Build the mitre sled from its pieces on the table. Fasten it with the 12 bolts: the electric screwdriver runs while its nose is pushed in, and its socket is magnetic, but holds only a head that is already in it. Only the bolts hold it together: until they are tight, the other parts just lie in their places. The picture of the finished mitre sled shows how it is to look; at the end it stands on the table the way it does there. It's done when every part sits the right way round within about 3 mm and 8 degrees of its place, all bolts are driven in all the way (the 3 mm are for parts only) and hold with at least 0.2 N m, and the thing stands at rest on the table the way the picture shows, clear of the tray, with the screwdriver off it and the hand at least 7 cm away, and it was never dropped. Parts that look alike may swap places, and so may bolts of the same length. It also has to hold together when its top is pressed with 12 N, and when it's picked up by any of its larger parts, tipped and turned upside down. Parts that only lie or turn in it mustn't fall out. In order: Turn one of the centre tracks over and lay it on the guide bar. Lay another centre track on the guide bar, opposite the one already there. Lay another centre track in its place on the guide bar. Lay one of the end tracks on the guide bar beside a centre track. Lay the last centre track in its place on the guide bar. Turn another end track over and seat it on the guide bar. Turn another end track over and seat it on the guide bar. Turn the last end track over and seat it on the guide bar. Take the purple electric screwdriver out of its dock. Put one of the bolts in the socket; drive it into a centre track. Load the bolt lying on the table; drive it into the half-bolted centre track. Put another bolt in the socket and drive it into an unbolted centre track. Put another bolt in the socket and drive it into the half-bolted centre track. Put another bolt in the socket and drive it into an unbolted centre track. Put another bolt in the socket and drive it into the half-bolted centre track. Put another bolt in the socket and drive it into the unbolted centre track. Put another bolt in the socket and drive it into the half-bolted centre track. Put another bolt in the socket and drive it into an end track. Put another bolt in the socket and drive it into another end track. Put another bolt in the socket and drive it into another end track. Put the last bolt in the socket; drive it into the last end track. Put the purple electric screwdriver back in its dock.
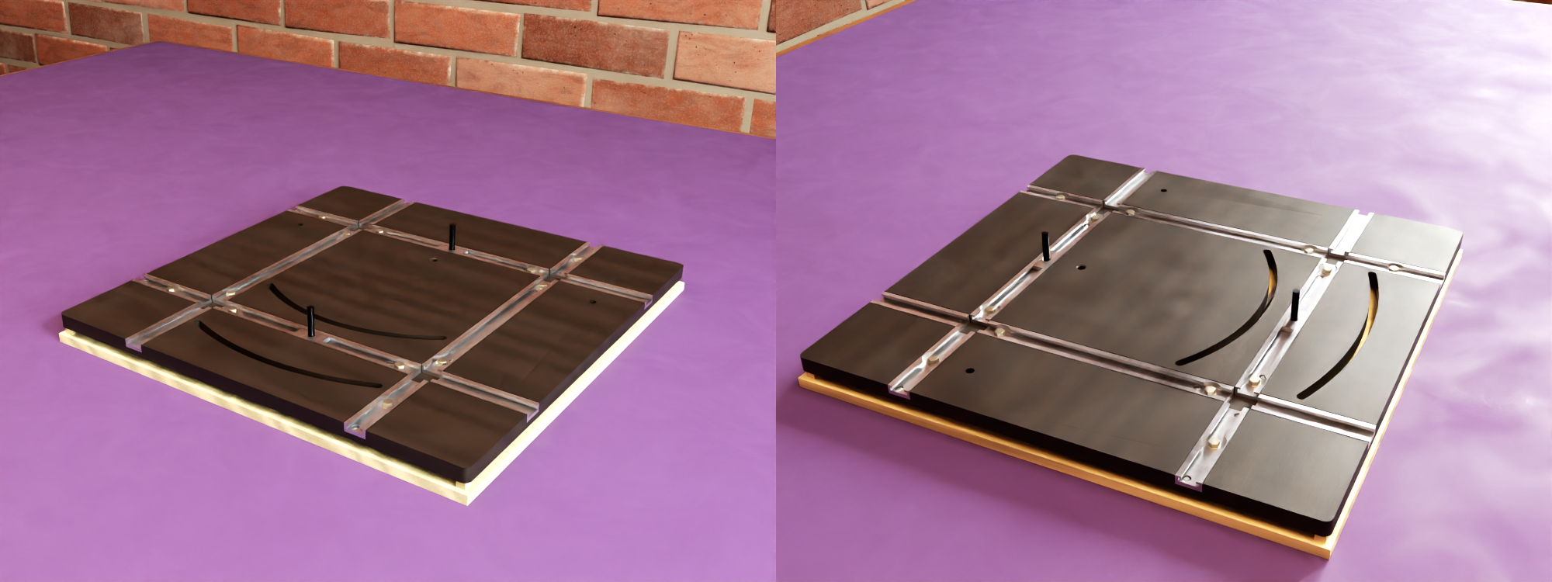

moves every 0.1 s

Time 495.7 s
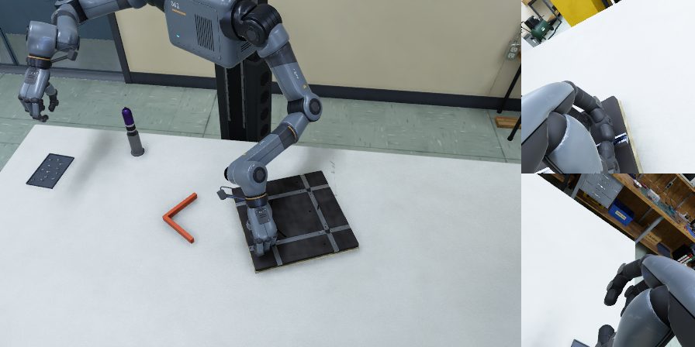C545 R348699504502600499470500405012t517527607i526566609m506544574r487540567e341674615 L500762432493600499458498591000t518462607i524447608m506456569r487459561e538717534

Lt500499500
hold
Lt500499500i500501500
hold
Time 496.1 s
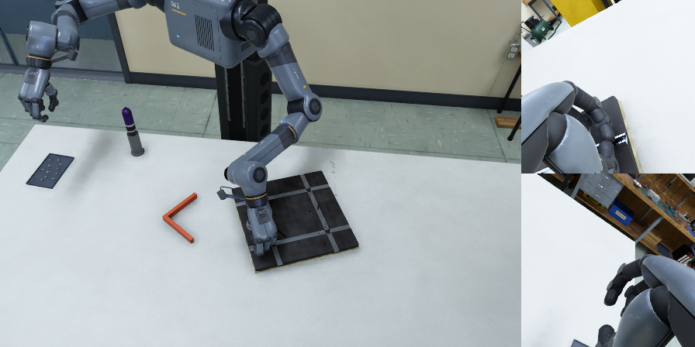C545 R348699504502600499470500405012t517527607i526566609m506544574r487540567e341674615 L500762432493600499458498591000t518461607i524448608m506456569r487459561e538717534

Lt500499500
hold
Lt500499500i500501500
hold
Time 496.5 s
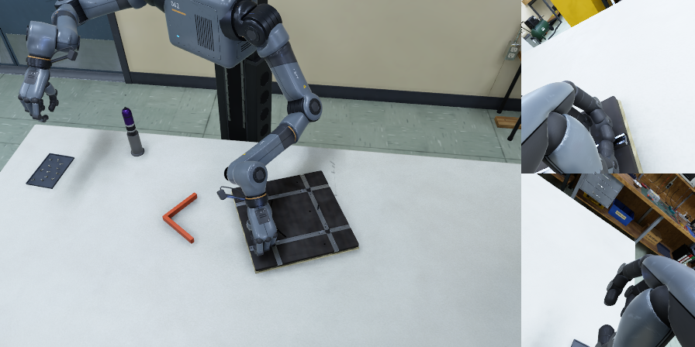C545 R348699504502600499470500405012t517527607i526566609m506544574r487540567e341674615 L500762431493600499458498591000t518460607i524449608m506456569r487459561e538717534

Lt500499500
Li500501499
Lt500499499
hold
Li500501500
Lt500499500
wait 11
L500501500t500502500i500498500m500500501r500500501
Lt500508502i501491501m500500504r500501503
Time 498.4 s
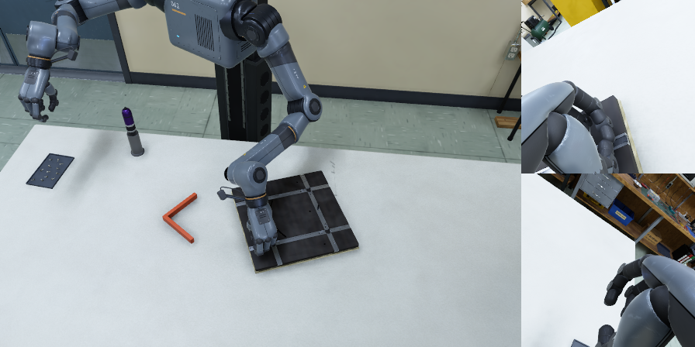C545 R348699504502600499470500405012t517527607i526566609m506544574r487540567e341674615 L500762432493600499458498591000t517460607i524449608m506456569r487459562e538717534

Lt500512501i501487501m500500506r500501505
L500501500i501488501
Lt500507500
Lt500503500
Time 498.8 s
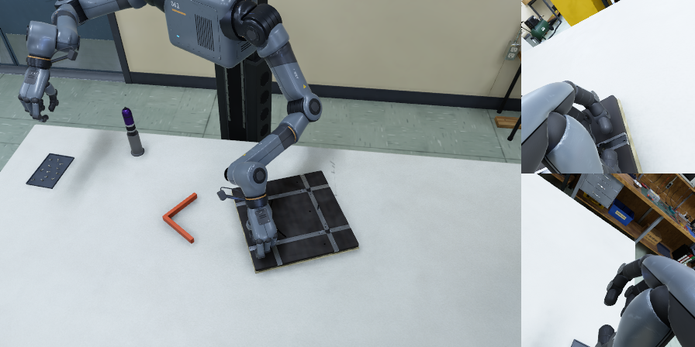C545 R348699504502600499470500405012t517527607i526566609m506544574r487540567e341674615 L500763431493600499458498591009t517471608i526436609m506456575r487460566e538717534

L500501500
hold
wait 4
Le479515510
hold
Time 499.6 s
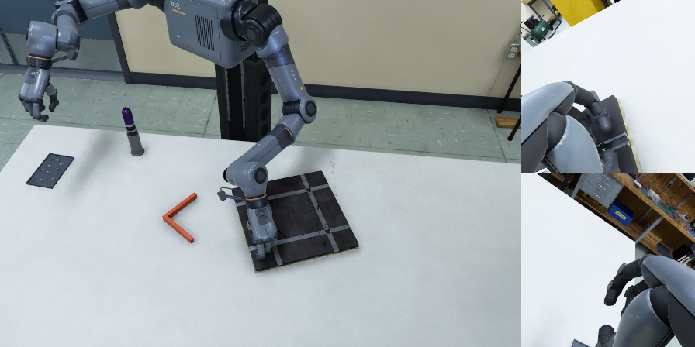C545 R348699504502600499470500405012t517527607i526566609m506544574r487540567e341674615 L500763431492600499458498591009t517472608i526435609m506456575r487460566e534719536

L499501501
hold
hold
hold
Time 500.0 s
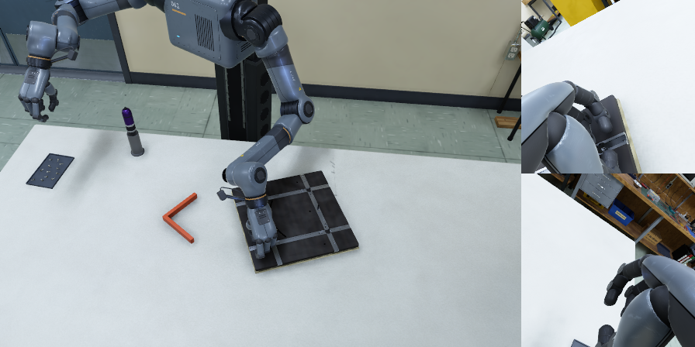C545 R348699504502600499470500405012t517527607i526566609m506544574r487540567e341674615 L500763432493600499458498591010t518472608i526435609m506456575r487460566e533721536

hold
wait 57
L500497500
L500492501
L499483501
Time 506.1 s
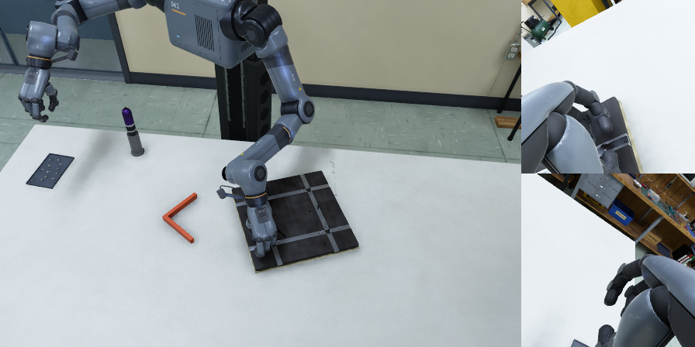C545 R348699504502600499470500405012t517527607i526566609m506544574r487540567e341674615 L500759432493600499458498591010t517472608i526435609m506456575r487460566e533720536

L498477502499501501500
L494474506498505503500
L490474512497508506500t500502500i500498500
L484479517496512509500t500507500i501493500
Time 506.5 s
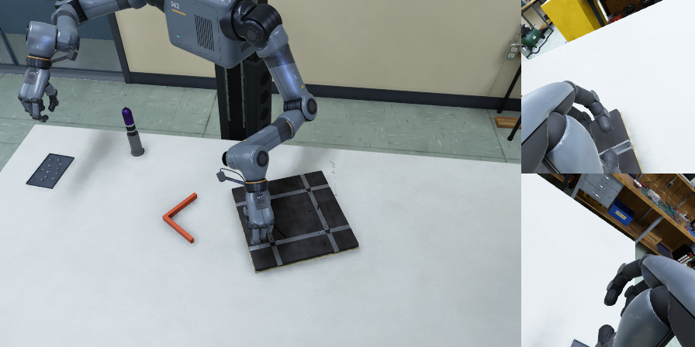C545 R348699504502600499470500405012t517527607i526566609m506544574r487540567e341674615 L496749435486599496466499594011t517473608i526434609m506456575r487460566e535720539

L478484522495516513500t500511501i501487500
L472489526495519516500t500515506i501484507e514498529
L469492528496520518500t499516512i501482514
L468494529497521519500t499517514i501482514
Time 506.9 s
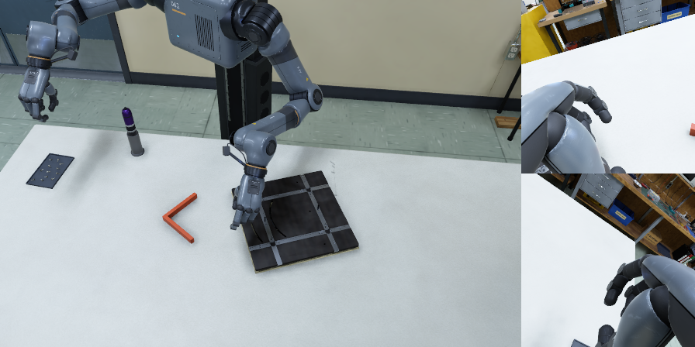C545 R348699504502600499470500405012t517527607i526566609m506544574r487540567e341674615 L482744447461592497495501600039t517490617i527414620m506456575r487460566e541719550

L467494529498522519500t500520510i502483508
L467494529500522520500t500519503i501485501
L467493528502522520500t501513499i501490499
L467494528504522520500t500507498
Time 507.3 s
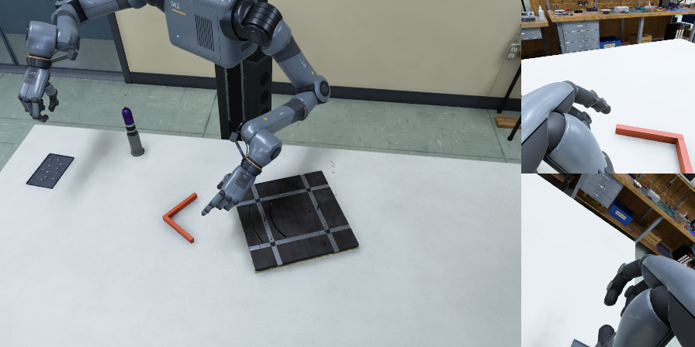C545 R348699504502600499470500405012t517527607i526566609m506544574r487540567e341674615 L467741461439578515527503596068t517511623i529396624m506456575r487460566e547716556

L467495528505521519500
L466495528507519519500
L465494528508518519500
L464495529509516519500
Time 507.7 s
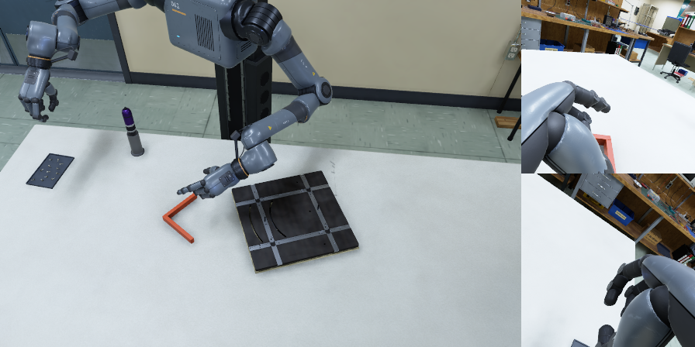C545 R348699504502600499470500405012t517527607i526566609m506544574r487540567e341674615 L451738474427556541552505585071t517513622i529395623m506456575r487460566e548715552

L463496529511515519500
L462496530512514518500
L461496531513513517500
L461496531513513516500
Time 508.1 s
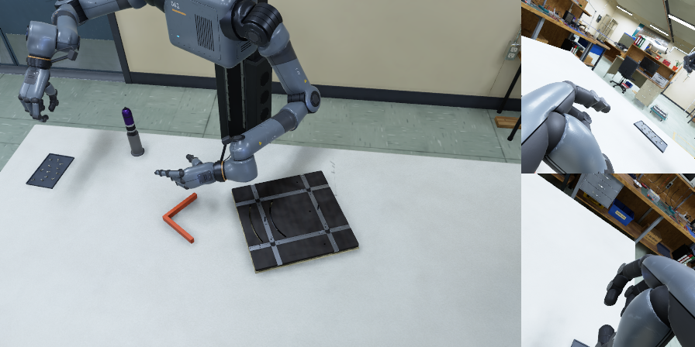C545 R348699504502600499470500405012t517527607i526566609m506544574r487540567e341674615 L435735489427526563567507574071t517513622i529395623m506456575r487460566e539720550

L460495531514513515500
L462495530514513514500
L465495529514512514500
L469496525513510511500
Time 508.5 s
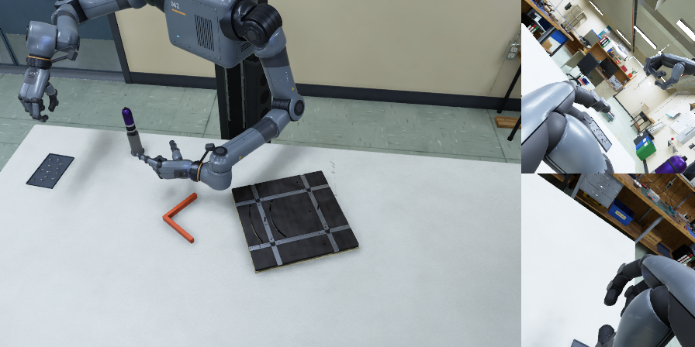C545 R348699504502600499470500405012t517527607i526566609m506544574r487540567e341674615 L419731503438496579578508562071t517513622i529395623m506456575r487460566e526726548

L474497521511509508500
L482498515508506506500
L489499510505503504500
L495500505502502501500
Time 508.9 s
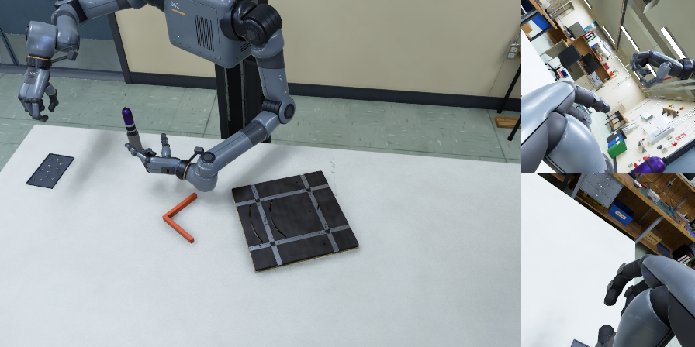C545 R348699504502600499470500405012t517527607i526566609m506544574r487540567e341674615 L412730509446483582582508556071t517513622i529395623m506456575r487460566e518728548

hold
L500500500500500500500
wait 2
Lt501499500
Lt521486503i499505501m500499504r500500502
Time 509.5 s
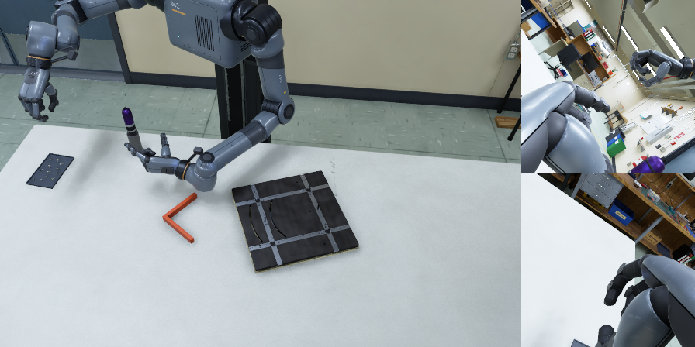C545 R348699504502600499470500405012t517527607i526566609m506544574r487540567e341674615 L412730509446483582583508556070t517512622i529395623m506456575r487460566e518728548

Lt550456496i499515496m500491517r500497510
Lt558426477i498521487m500477528r499488524
Lt533409458i499519483m500467527r498469534
Lt506431462i499510485m500469519r498469527
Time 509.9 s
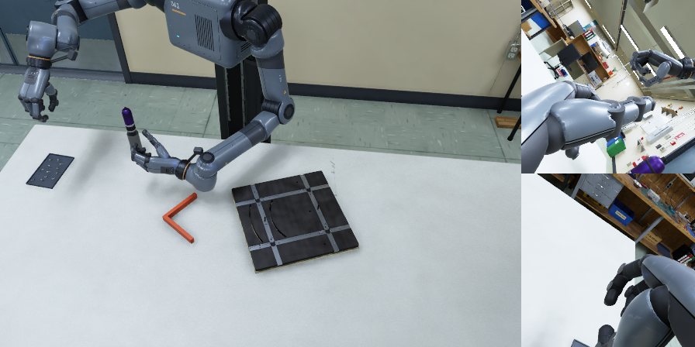C545 R348699504502600499470500405012t517527607i526566609m506544574r487540567e341674615 L412730509446483582583508556000t581431595i527419610m506431605r486442597e518728548

Li500501493m500480509
Lt491487493i500499497m500489504r499489505
Lt494493496r499492502
Li500500499
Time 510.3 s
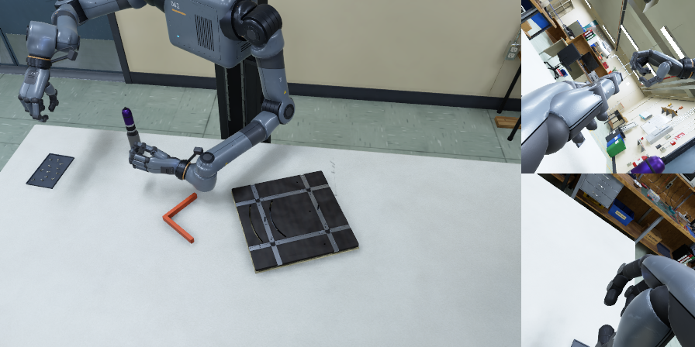C545 R348699504502600499470500405012t517527607i526566609m506544574r487540567e341674615 L412730509446483582583508556000t569407581i527419605m506416611r484423605e518728548

Lt497497498
hold
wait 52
L498499502
L494499507
